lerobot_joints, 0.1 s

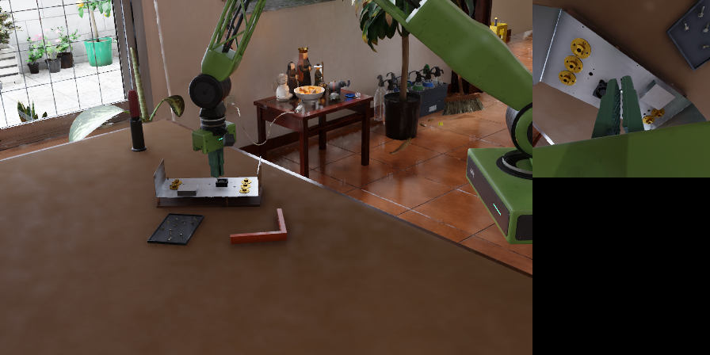R joints 11 45 108 0 27 31, 817 -149 74, 0 0 -100, 66 75 0, 6. Torso joints 632. Base. Camera 608 1386 725, 5 -92 -39, -100 -4 -4
{"j1.pos": 11.1, "j2.pos": 45.2, "j3.pos": 107.9, "j4.pos": -0.2, "j5.pos": 26.9, "j6.pos": 30.6, "grip.pos": 6, "t1.pos": 631.7, "forward.pos": 0.0, "left.pos": 0.0, "turn_left.pos": 0.0}

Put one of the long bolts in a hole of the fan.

{"j1.pos": 10.8, "j2.pos": 44.2, "j3.pos": 110.9, "j4.pos": -10.8, "j5.pos": 20.8, "j6.pos": 47.2, "grip.pos": 5, "t1.pos": 631.7, "forward.pos": 0.0, "left.pos": 0.0, "turn_left.pos": 0.0}
